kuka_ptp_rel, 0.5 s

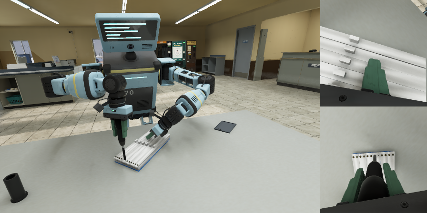R joints 122 25 -88 87 -93 92 98, 568 -111 164, 8 -3 -100, -58 -81 -2, 34. L joints 111 31 -105 93 -50 58 -87, 423 29 44, -45 -57 -69, -78 63 -2, 0. Torso joints 372. Base. Camera 1173 -84 474, -92 23 -32, 25 97 -4

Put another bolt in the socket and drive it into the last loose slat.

R: PTP_REL {A1 -0.01, A2 -0.12, A3 0.00, A4 -0.14, A5 0.00, A6 0.00, A7 -0.03}
R: GRIP(0.2)
L: PTP_REL {A1 -0.42, A2 -0.17, A3 -0.07, A4 -0.28, A5 -0.20, A6 -0.19, A7 -0.23}
